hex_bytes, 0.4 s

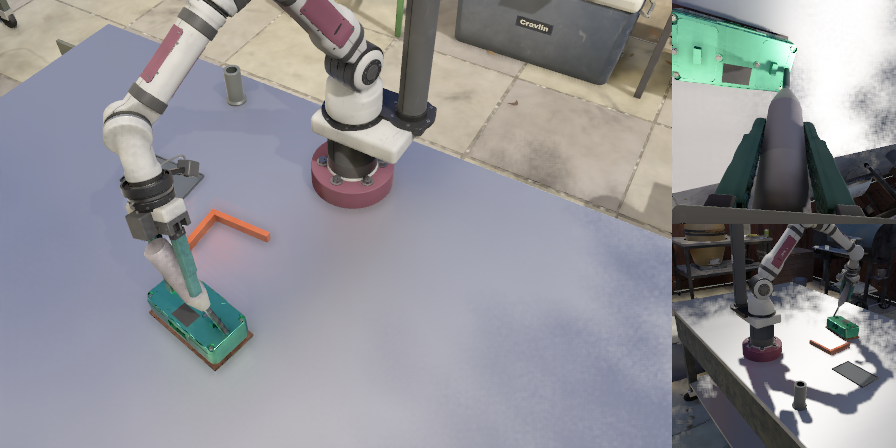R -233 755 511, 17 90 -39, 82 -35 -45, 37. Camera 936, -1 77 64, 100 1 0

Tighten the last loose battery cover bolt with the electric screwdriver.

7EB7A580A706820853A7A
